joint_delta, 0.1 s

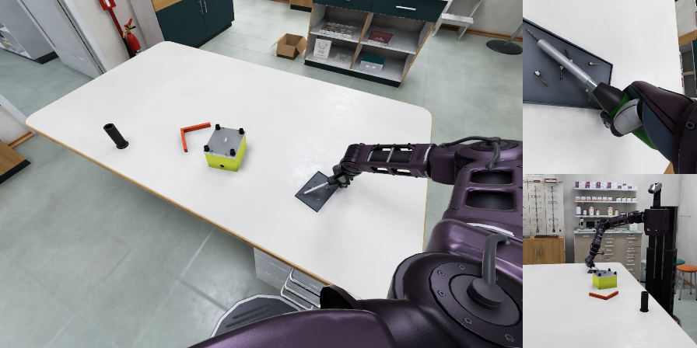R joints 65 67 -106 86 52 -46 43, 423 -426 784, -35 -24 -90, 93 -12 -33, 0, tips 13 36 100, 18 39 104, 5 30 100, -10 38 102, -24 40 91. Torso joints 707. Base. Head -18 54. Camera 121 -27 1419, 56 -18 -81, -31 -95 0

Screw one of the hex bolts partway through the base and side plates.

R501495503510494492502500t502524488i496470478m501496497r500501500l498498500 B500500500
